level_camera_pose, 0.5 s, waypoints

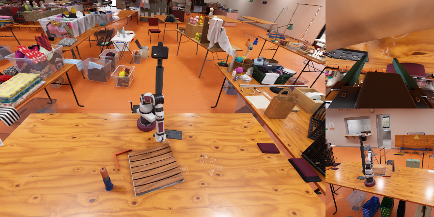R 26 962 856, 2 69 73, -100 1 1, 80. Camera 979, 3 62 78, 100 -5 0
R506741464502569573400501501080

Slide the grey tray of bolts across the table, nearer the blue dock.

R496741460497567574400499497080
